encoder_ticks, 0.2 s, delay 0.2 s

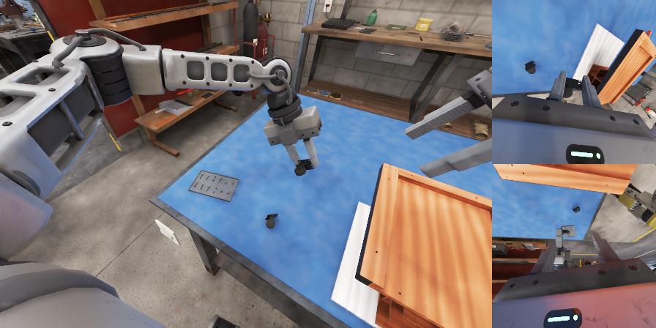R joints 88 52 -65 107 -67 86 -41, 414 -131 1095, 0 53 -85, -99 -14 -9, 68. L joints 94 30 -100 86 -62 60 46, 477 21 954, -8 -51 -85, -1 -86 52, 29. Torso joints 403. Base. Head 22 45. Camera 115 30 1279, 66 26 -71, 37 -93 0
3051,2643,1308,3260,1289,3027,1578,68,3114,2387,911,3031,1337,2734,2571,29,403,0,0,2048,2296,2559

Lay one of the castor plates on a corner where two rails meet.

3042,2607,1324,3241,1313,2968,1645,61,3179,2424,874,3097,1403,2676,2893,0,396,0,0,2048,2296,2559
